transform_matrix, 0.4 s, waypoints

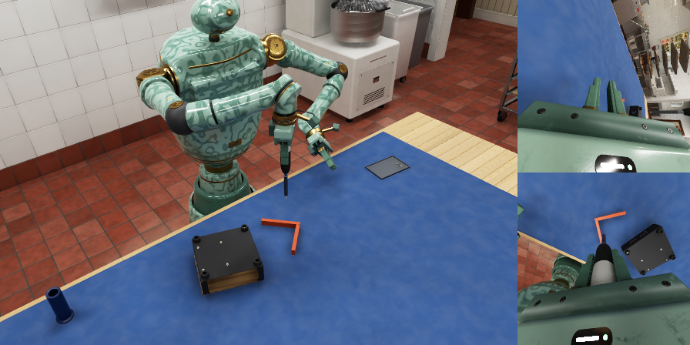R 544 -64 302, 0 0 -100, 69 -73 0, 30. L 470 207 109, 90 -24 -36, 12 -67 73, 14. Base. Camera 1365 -722 1008, -67 46 -59, 59 81 -5
right matrix: 0.727 0.687 -0.001 0.544 0.687 -0.727 0.002 -0.064 0.001 -0.002 -1.000 0.302; gripper: 0.030
left matrix: 0.414 0.119 0.903 0.470 0.706 -0.668 -0.235 0.207 0.575 0.735 -0.360 0.109; gripper: 0.014
base: 0.000 0.000 0.000

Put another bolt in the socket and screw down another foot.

right matrix: 0.953 0.304 0.000 0.590 0.304 -0.953 -0.006 -0.152 -0.002 0.006 -1.000 0.301; gripper: 0.000
left matrix: 0.200 0.628 0.752 0.486 0.978 -0.080 -0.193 0.280 -0.061 0.774 -0.630 0.098
